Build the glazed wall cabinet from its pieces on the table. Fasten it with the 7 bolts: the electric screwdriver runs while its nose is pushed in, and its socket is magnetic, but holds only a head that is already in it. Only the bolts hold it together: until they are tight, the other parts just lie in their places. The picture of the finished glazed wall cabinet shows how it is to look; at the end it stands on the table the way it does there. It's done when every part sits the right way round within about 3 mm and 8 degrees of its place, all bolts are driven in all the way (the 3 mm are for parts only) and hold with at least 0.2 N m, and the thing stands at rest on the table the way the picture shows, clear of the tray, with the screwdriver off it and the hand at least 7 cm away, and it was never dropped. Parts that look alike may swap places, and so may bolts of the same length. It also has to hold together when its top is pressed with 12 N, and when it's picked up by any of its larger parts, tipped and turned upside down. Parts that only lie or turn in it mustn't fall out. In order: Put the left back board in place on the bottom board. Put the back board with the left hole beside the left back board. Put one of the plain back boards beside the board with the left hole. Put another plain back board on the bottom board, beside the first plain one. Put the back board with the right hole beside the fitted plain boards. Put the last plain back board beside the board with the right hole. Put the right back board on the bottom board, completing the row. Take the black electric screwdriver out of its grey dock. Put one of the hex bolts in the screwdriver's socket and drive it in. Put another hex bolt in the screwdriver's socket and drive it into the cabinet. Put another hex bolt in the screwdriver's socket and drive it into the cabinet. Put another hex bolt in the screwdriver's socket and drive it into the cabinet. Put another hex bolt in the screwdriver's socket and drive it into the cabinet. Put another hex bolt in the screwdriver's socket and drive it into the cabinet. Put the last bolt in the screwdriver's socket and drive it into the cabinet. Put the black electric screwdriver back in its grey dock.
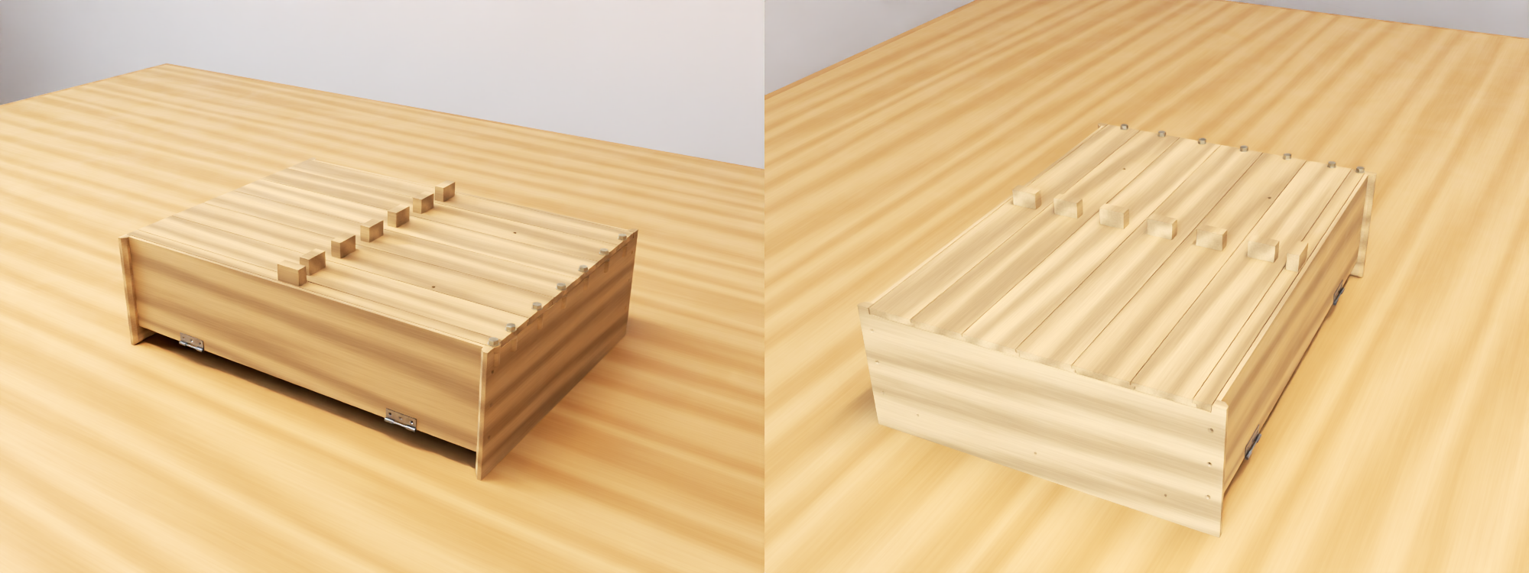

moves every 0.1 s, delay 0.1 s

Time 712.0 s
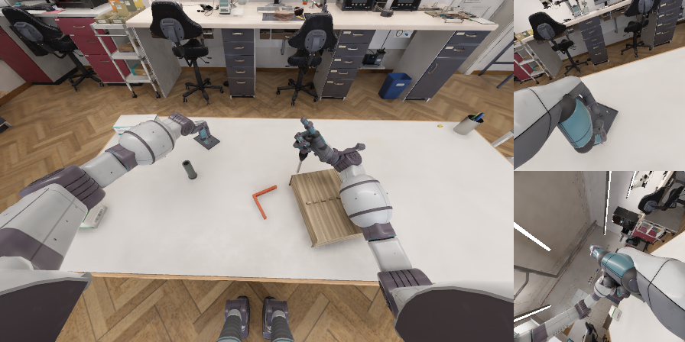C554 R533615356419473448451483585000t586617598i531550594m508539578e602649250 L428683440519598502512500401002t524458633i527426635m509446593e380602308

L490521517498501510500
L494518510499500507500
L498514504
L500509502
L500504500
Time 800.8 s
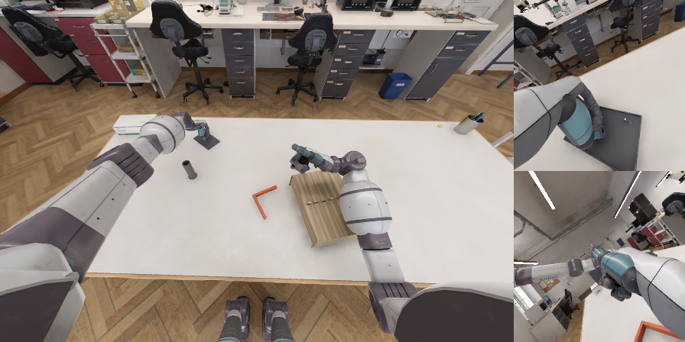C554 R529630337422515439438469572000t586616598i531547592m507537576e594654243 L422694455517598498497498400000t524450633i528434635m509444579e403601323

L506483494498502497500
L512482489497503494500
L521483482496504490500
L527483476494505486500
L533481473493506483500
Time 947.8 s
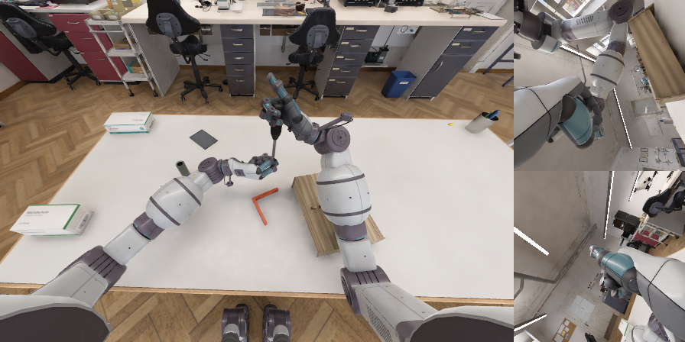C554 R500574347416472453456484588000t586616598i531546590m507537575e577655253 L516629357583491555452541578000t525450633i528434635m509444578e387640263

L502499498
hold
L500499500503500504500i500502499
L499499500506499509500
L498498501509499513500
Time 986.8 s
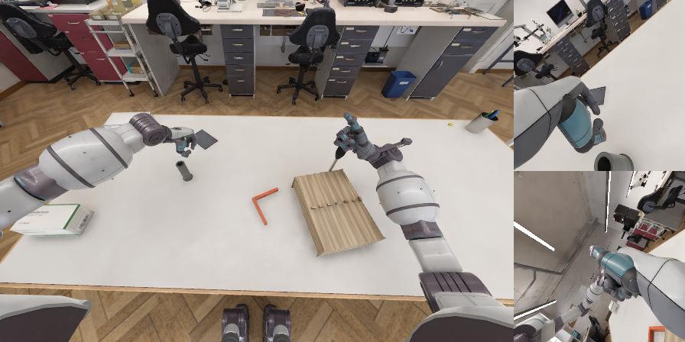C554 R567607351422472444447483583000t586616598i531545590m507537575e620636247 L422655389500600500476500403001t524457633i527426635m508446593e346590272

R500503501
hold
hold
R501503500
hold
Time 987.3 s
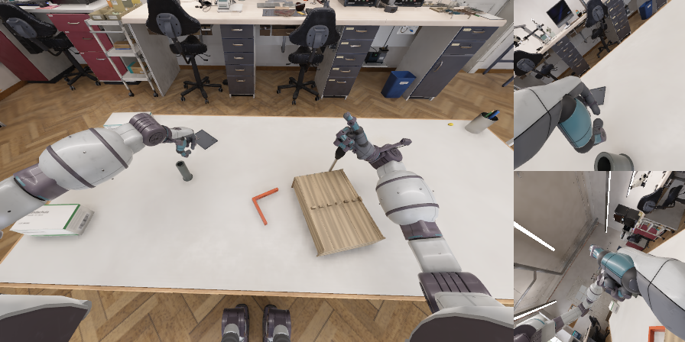C554 R567607351422472444446483583000t586616598i531545590m507537575e620636247 L422655389500600500476500403001t524457633i527426635m508446593e346590272

hold
R500504501
hold
hold
hold
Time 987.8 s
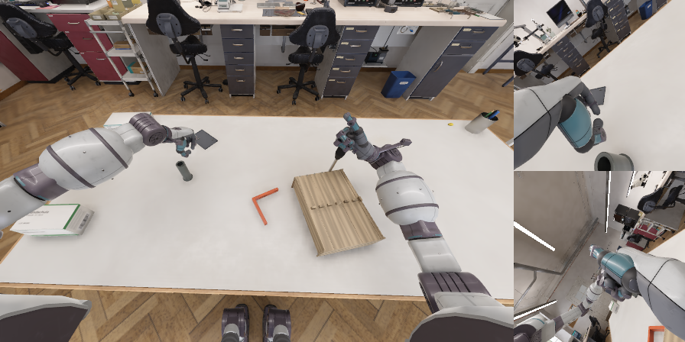C554 R567607351422472444446483583000t586616598i531545590m507537575e620636247 L422655389500600500476500403001t524457633i527426635m508446593e346590272

hold
hold
hold
R500504500
hold
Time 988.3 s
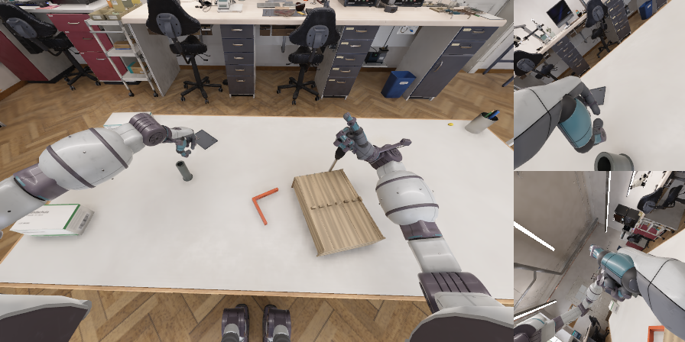C554 R567607351422472444446483583000t586616598i531545590m507537575e620636247 L422655389500600500476500403001t524457633i527426635m508446593e346590272

hold
R501503501
hold
hold
R500504501
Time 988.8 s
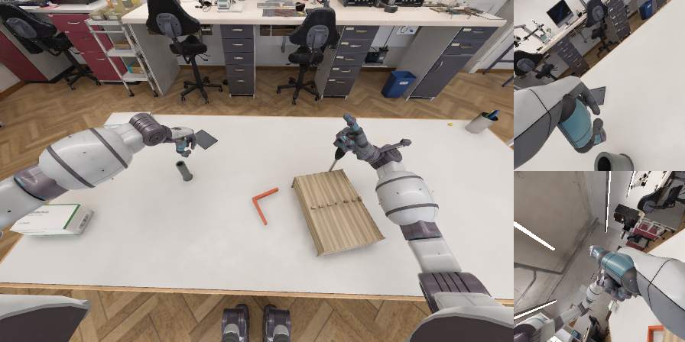C554 R567607351422472444446483583000t586616598i531545590m507537575e620636247 L422655389500600500476500403001t524457633i527426635m508446593e346590272

hold
hold
hold
hold
hold
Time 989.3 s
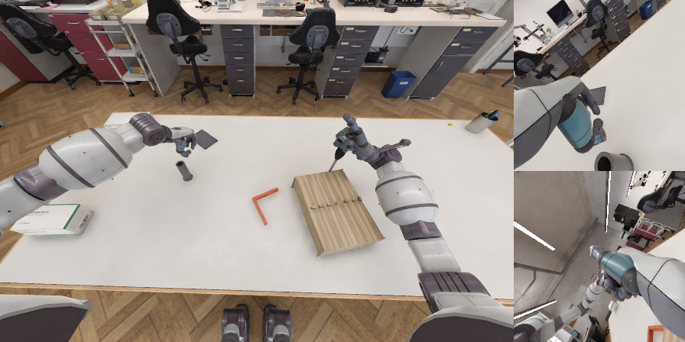C554 R567608351422472444446483583000t586616598i531545590m507537575e620637247 L422655389500600500476500403001t524457633i527426635m508446593e346590272

hold
R501504501
hold
hold
hold
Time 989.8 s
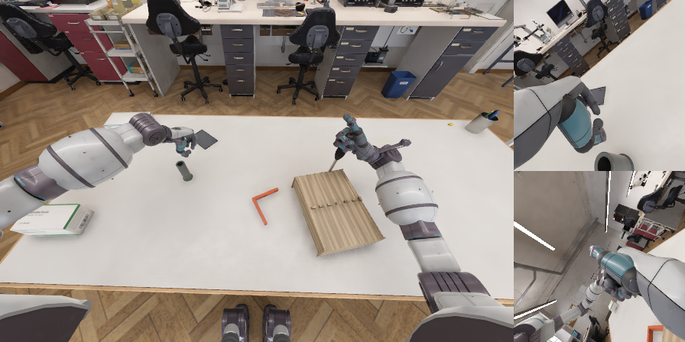C554 R567608351422472444446483583000t586616598i531545590m507537575e620637247 L422655389500600500476500403001t524457633i527426635m508446593e346590272

hold
hold
hold
R500504500
hold
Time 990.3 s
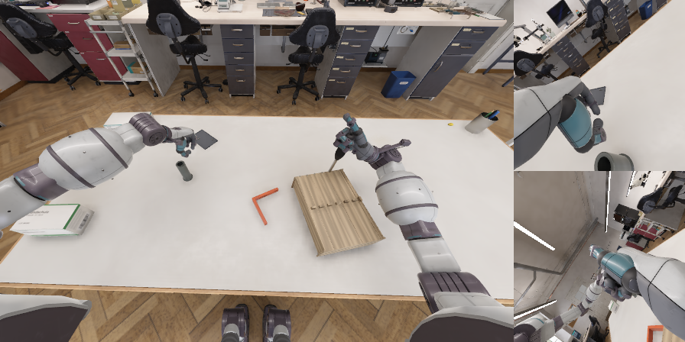C554 R567608351422472443446483582000t586616598i531545589m507537574e620637247 L422655389500600500476500403001t524457633i527426635m508446593e346590272

hold
R501503501
hold
hold
Ri501501494
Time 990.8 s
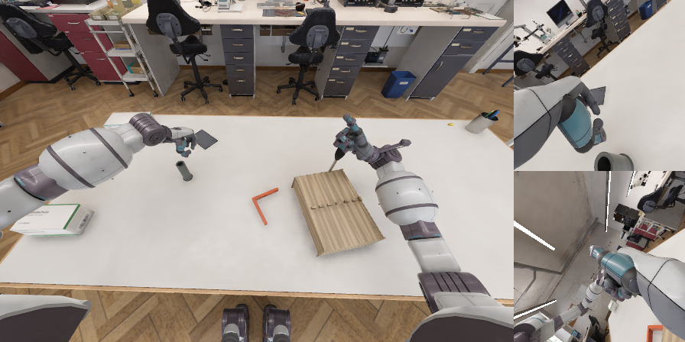C554 R567608351422473444446483583000t586616598i531545590m507537575e620637247 L422655389500600500476500403001t524457633i527426635m508446593e346590272

hold
Re423544508
hold
R497504499499501501500
R495501496502500498500
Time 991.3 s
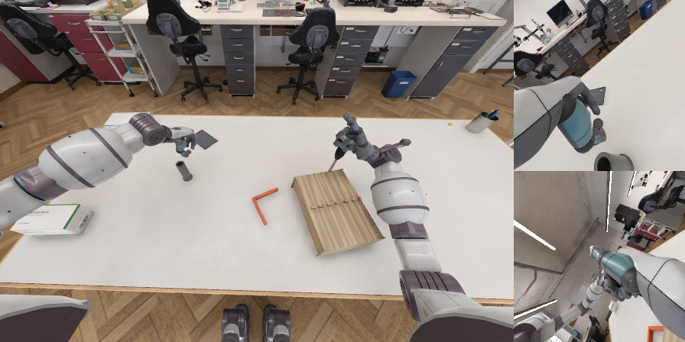C554 R567608351422472444447483583000t586616598i531545589m507537575e601647250 L422655389500600500476500403001t524457633i527426635m508446593e346590272

R492502488507500495500i500501495
R487507479512500492500
R483512474515500490500
R480516473516500489500
R481519473517500489500
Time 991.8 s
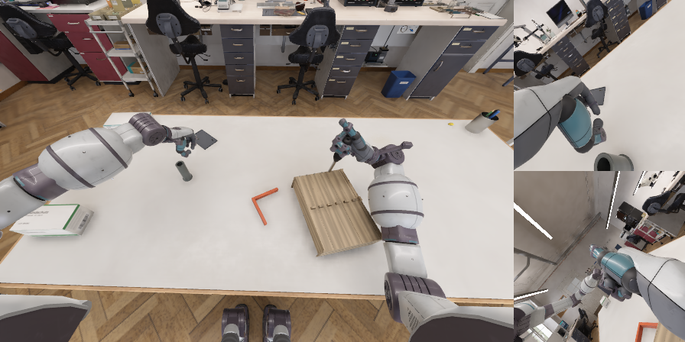C554 R560611342420493441444476579000t586616598i531545589m507537575e602648244 L422654389500600500476500403001t524457633i527426635m508446593e346590272

R482522474517500488500
R487518480513500491500
R493508490507499495500
R498498498
R500492501
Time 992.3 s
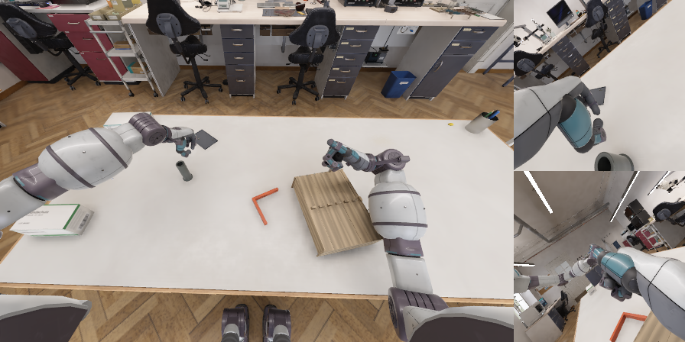C554 R554620333420516442440469574000t586616598i531545589m507537575e603649238 L422654389500600500476500403001t524457633i527426635m508446593e346590272

R500493499
hold
R500498499
hold
hold
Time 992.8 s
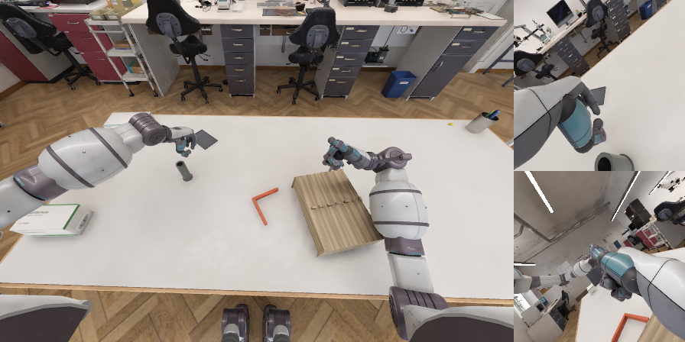C554 R554617333420516441440469574000t586616598i531545589m507537575e603649239 L422654389500600500476500403001t524457633i527426635m508446593e346589272

hold
hold
hold
hold
hold
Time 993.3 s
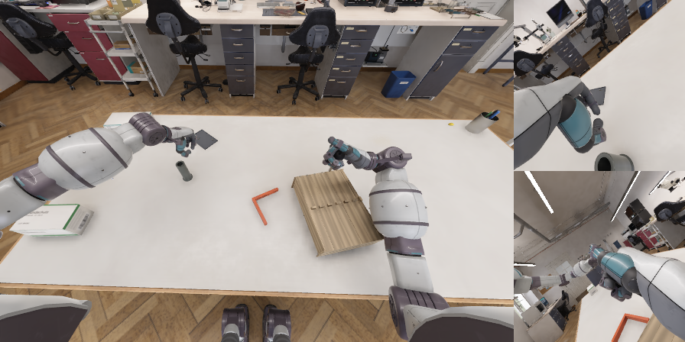C554 R554617333420516441440469574000t586616598i531545589m507537575e603649239 L422655389500600500476500403001t524457633i527426635m508446593e346589272

hold
hold
hold
hold
hold
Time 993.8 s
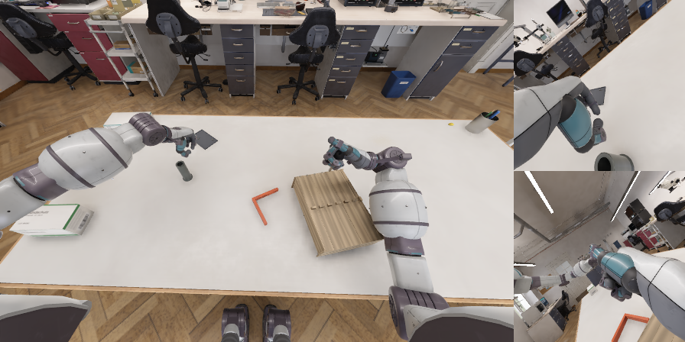C554 R554617333420516441440469574000t586616598i531545589m507537575e603649238 L422655389500600500476500403001t524457633i527426635m508446593e346590272

hold
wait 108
L500499500
L500496500
L500493501500499500500
L499490503500497500500
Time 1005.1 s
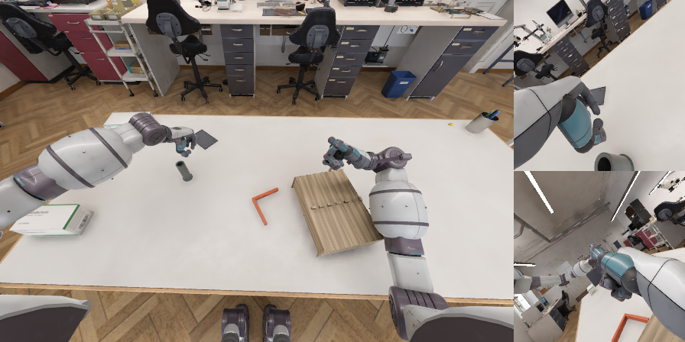C554 R554617333420516441440469574000t586616598i531545589m507537575e603649238 L422654389500600500476500403001t524457633i527426635m508446593e346589272

L498491506500494500500
L497495511500490499500
L497501516500487499500
L496506520501483499500e513511513
L495510522501481499500
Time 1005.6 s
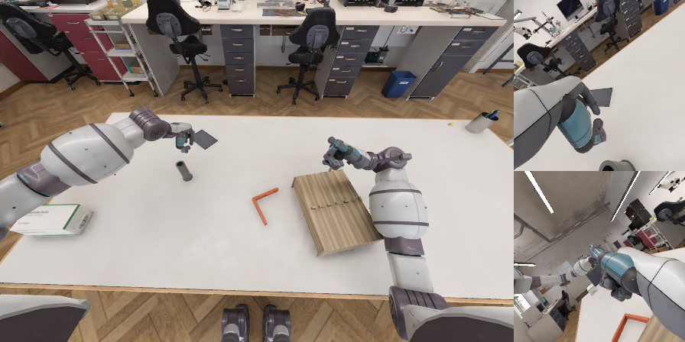C554 R554617333421516441440469574000t586616598i531545589m507537575e603649239 L421651394501600500491500400001t524457633i527426635m508446593e349592276

L495512523501480499500
L495514523500480499500
L496513524501479500500
L496513524501479500500
R500499500501501499500 L496513524501479500500
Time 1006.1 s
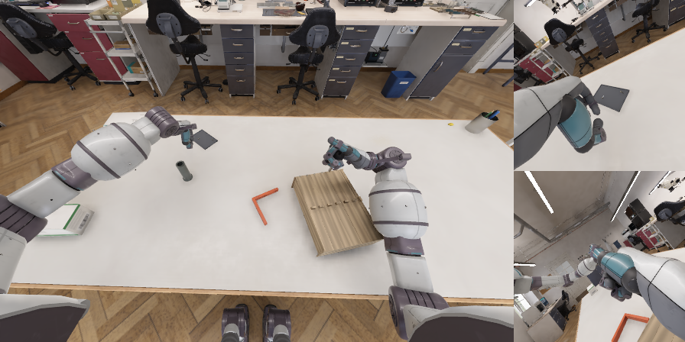C554 R554618333421516441440469574000t586616598i531545589m507537575e603649239 L419658406504600502526501403001t524457633i527426635m508446593e360601284

L495513524501480500500
L496513524501480500500e526512521
L496512524501480500500
L497511524501479500500
L497512523501479500500
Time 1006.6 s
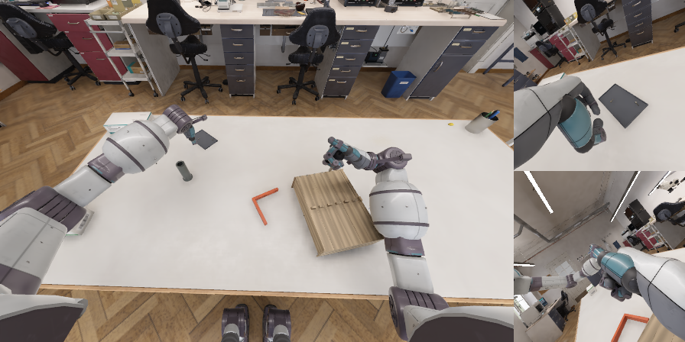C554 R554617333420516442440469574000t586616598i531545589m507537575e603649238 L416664418505600504557500418001t524457633i527426635m508446593e373607294

L497513523501479500500
L496512524501480500500
L497512524501480499500
L497513522501481500500
L497516518501484500500e530499521
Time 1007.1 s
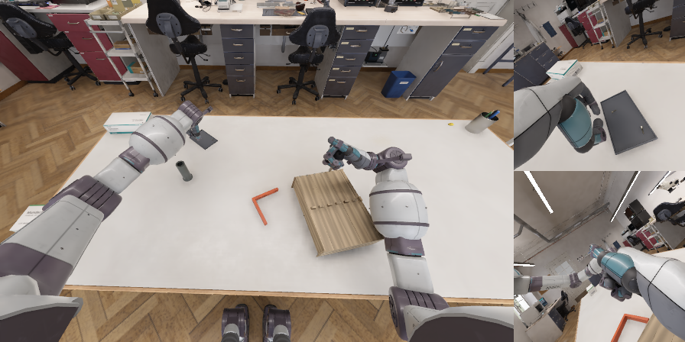C554 R554617333420516442440469574000t586616598i531545589m507537575e603649238 L415670430506600506582499443001t524457633i527426635m508446593e390610305

L497518512501487500500
L497516508501491500500
L499515504500495501500
L499512502
L500509500
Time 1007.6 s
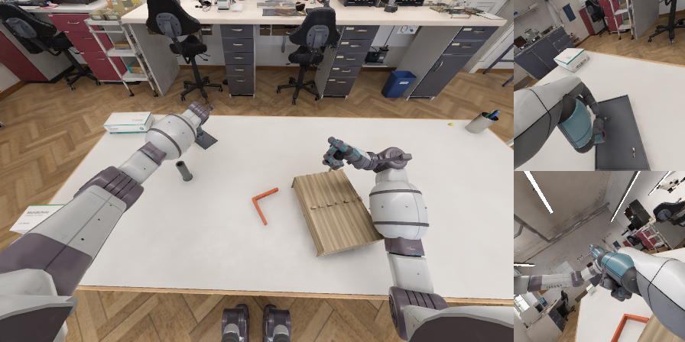C554 R554617333420516442440469574000t586616598i531545589m507537575e603649238 L414678435505600507591499458001t524457633i527426635m508446593e399611310

hold
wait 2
L500500500
R500500500
hold
hold
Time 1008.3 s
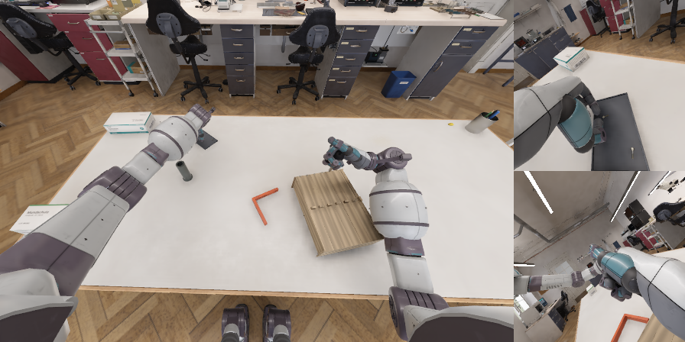C554 R554618333420516442440469574000t586616598i531545589m507537575e603649238 L414680435504600507591499458001t524457633i527426635m508446593e400611310

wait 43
L501500504
L503500508500499500500
L503501510
L502503509
L501505505
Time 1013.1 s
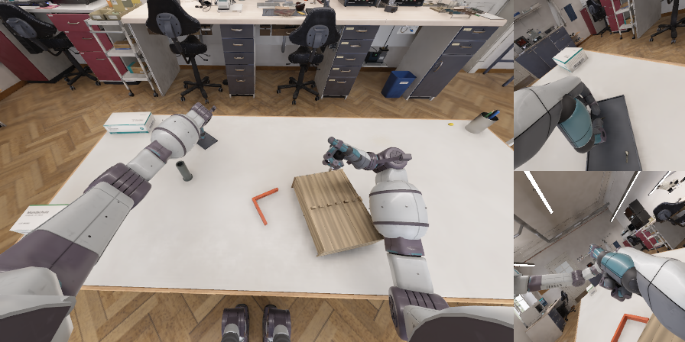C554 R554618333420516442440469574000t586616598i531545589m507537575e603649238 L415680439504600507591499458001t524457633i527426635m508446593e404610313

L501506502
L500506500501500500500
L500506500
hold
L500502500
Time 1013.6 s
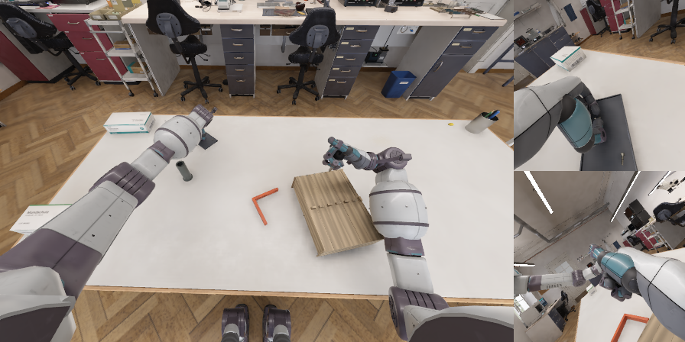C554 R554618333420516442440469574000t586616598i531545589m507537575e603649238 L415683439504600508591499458001t524457633i527426635m508446593e405610313

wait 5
L500501500
L500502500i499500501
L500503500
hold
hold
hold
Lt500496501i500504501
hold
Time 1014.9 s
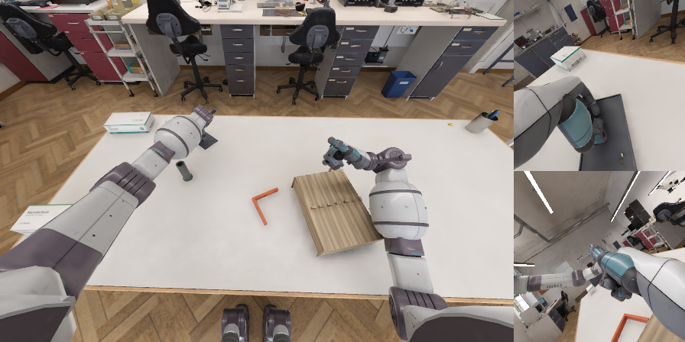C554 R554618333420516442440469574000t586616598i531545589m507537575e603649238 L415683440504600508591500458000t524457633i527427635m508446593e406610313

Lt500496500i500505500
Lt500496500i500505500
hold
L501503500t500497501i500503501
Lt500497500
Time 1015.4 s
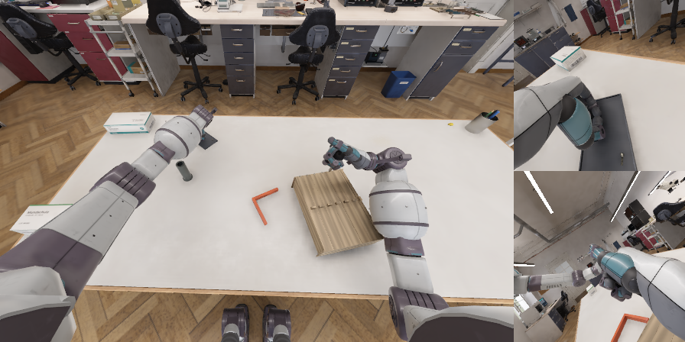C554 R554618333420516442440469574000t586616598i531545589m507537575e603649238 L415683440504600508591500458000t524451633i528434635m508446593e406610313

Lt500500499i500501499m500500499
Lt501498498i501504498m500500496
hold
Lm500500496
Lm500500496
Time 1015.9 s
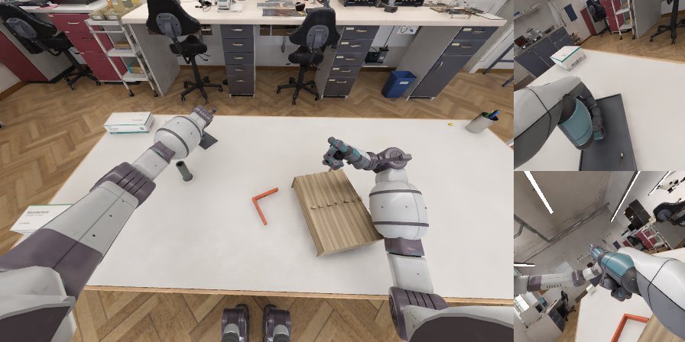C554 R554618333420516442440469574000t586616598i531545589m507537575e603649238 L415683440504600508591499458000t524451632i528435634m508446589e406610313

Lm500500496
Lm500500496
Lm500500496
hold
Lm500499498
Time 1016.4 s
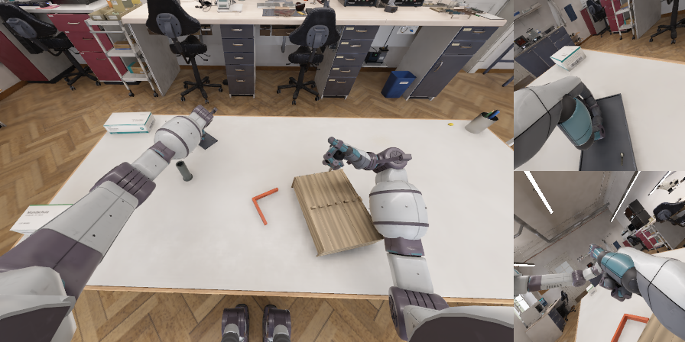C554 R554618333420516442440469574000t586616598i531545589m507537575e603649238 L415683440504600508591499458000t524451632i528435634m508445582e406610313

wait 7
Li500502499
hold
Li500502500
hold
Lt501497499
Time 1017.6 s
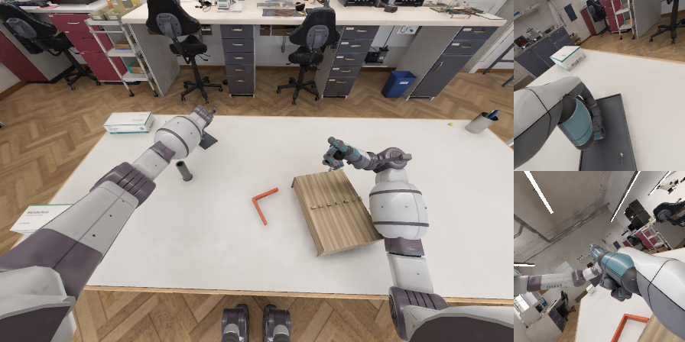C554 R554618333420516442440469574000t586616598i531545589m507537575e603649238 L415683440504600508591499458000t524451632i528435635m508445582e406610313

hold
hold
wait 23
L500501500
L500499500
L500495500
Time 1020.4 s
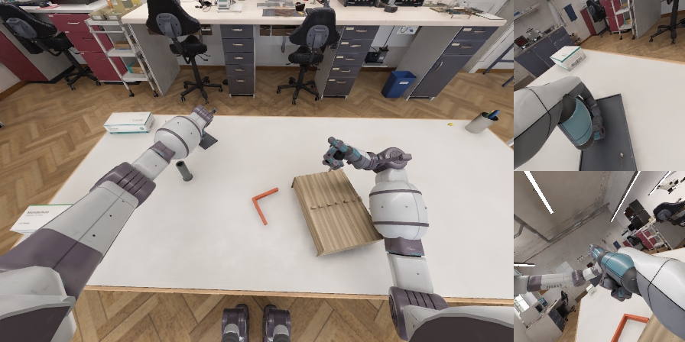C554 R554618333420516442440469574000t586616598i531545589m507537575e603649238 L415683440504600508591499458000t524451633i528435635m508445582e405610313

L500490500
L502486498500502500500
L506485495501504501500i500503498
L512485491502507503500t501496499i501504498m500500498e483501490
L517485488503510505500
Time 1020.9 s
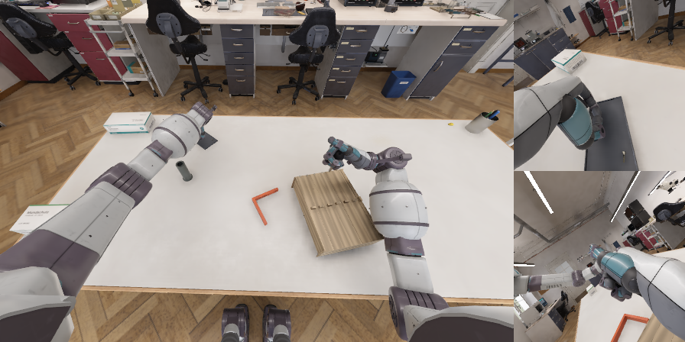C554 R554618333420516442440469574000t586616598i531545589m507537575e603649238 L416678438504600509589501455000t524451633i528435635m508445582e401611311

L523485484505514506500t500496498m500500498
L527488479505517507500
L529490477506518508500m500500499
L531490477506518508500e477503482
L531491477506518507500
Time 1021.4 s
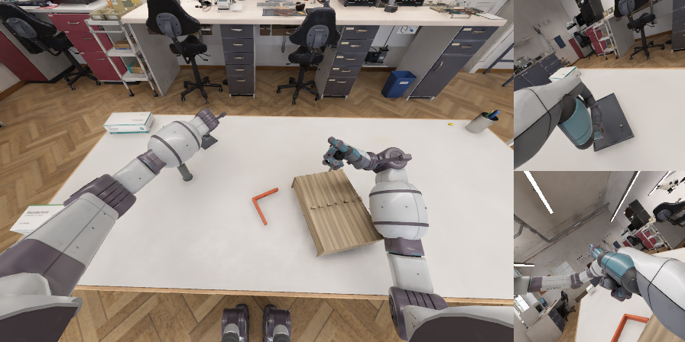C554 R554618333420516442440469574000t586616598i531545589m507537575e603649238 L428671430495598518574516435000t524451633i528435635m508445579e390613302

L530490477505519507500
L530490477505519508500
L530488477506518508500
L529488477506518507500e483496488
L529488477506519507500
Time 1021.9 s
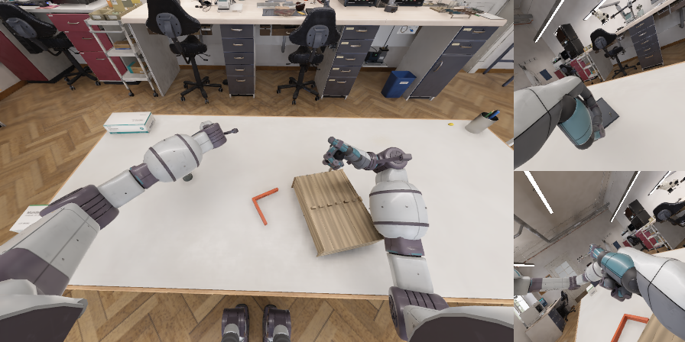C554 R554618333420516442440469574000t586616598i531545589m507537575e603649238 L443665418489594531547533418000t524451633i528435635m509445579e381613295

L528487478506519508500
L529488477506518508500
L530488478506518508500e487494493
L531489478506519507500
L529489478506519507500
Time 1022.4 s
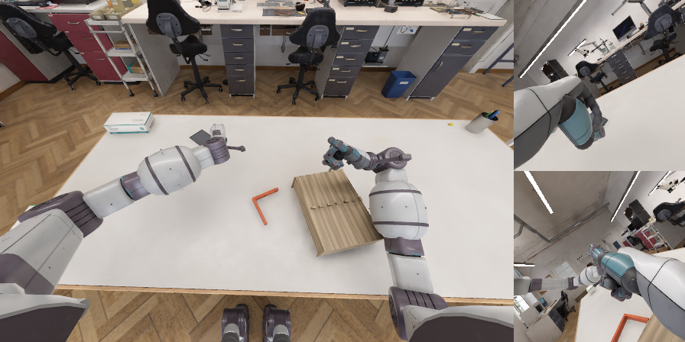C554 R554618333420516442440469574000t586616598i531545589m507537575e603649238 L458658408487588545514547413000t524451633i528435635m509445579e374611291

L528489477506518507500
L528488477506518508500e489491497
L528488478506519508500
L528488479506519508500
L528490478507518508500
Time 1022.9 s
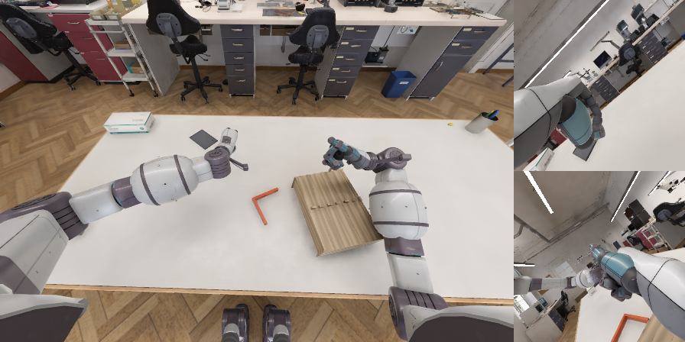C554 R554618333420516442440469574000t586616598i531545589m507537575e603649238 L472652397492581558480555419000t524451633i528435635m509445579e369607289

L528489477509516508500e495497498
L528489476510515508500
L529488476512514508500
L529489477514512507500
R500497499 L530490477515512507500e505508497
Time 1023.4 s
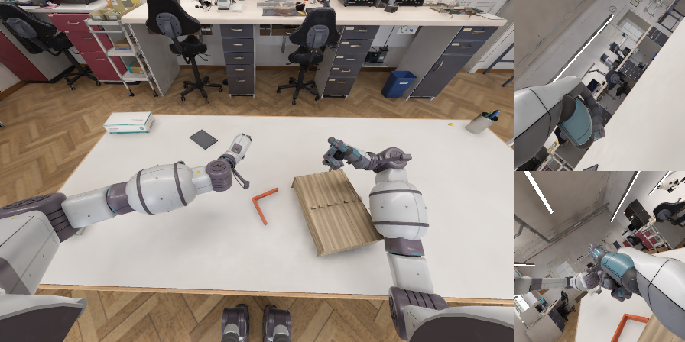C554 R554618333420516442440469574000t586616598i531545589m507537575e603649238 L487645385498569572452563439000t524451633i528435635m509445579e368608287

R500493499 L530490478516512507500
R499486500 L530488478516512508500
R497480500499500500500 L528491476516511508500e505507500
R493470501497500502500 L528489477516511508500
R488463501495499504500 L528489477516511508500
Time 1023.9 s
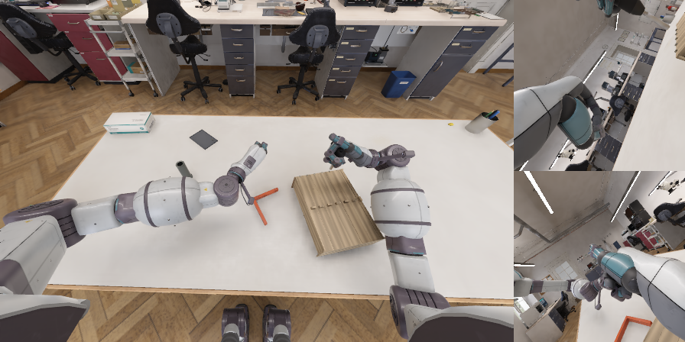C554 R553611333420514442440470574000t586616598i531545589m507537575e604649240 L502639374506547588434568468000t524451633i528435635m509445579e371611287

R483455501493500505500 L530488478516512507500e507503503
R479452501491500506500 L530491478516512507500
R477449501489500507500 L530491478516512508500
R476449502489500508500 L529492477515511508500e508501508
R477447501489500508500 L529490477515511508500
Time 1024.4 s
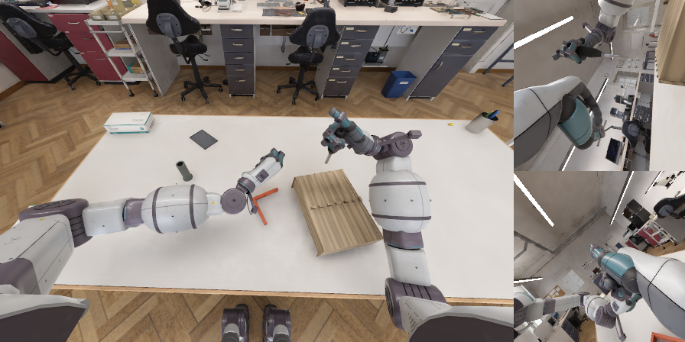C554 R544588334420497440442475578000t586616598i531545589m507537575e601649245 L517633363519523596422562501000t524451633i528435635m509445579e375614289

R478446501489501508500 L528491479516512508500
R480452500490501507500 L527491479516512508500
R483459500491501507500 L526490480515512508500e507494513
R487470500493500505500 L527489479515512508500
R491480500495500503500 L528488481515512508500
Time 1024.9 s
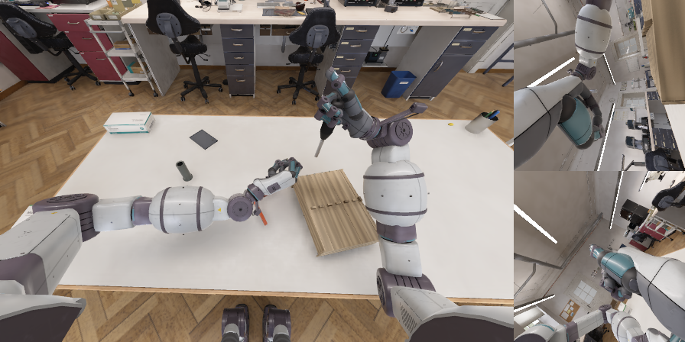C554 R534564334422476442445482582000t586616598i531545589m507537575e598648251 L531627351535500593417547531000t524451633i528435635m509445579e379612295

R495489500 L527488485514510507500e511490519
R498496500499501501500 L525487490512509506500
R500499500 L521488495509507505500
L516489500506505503500
L510491503
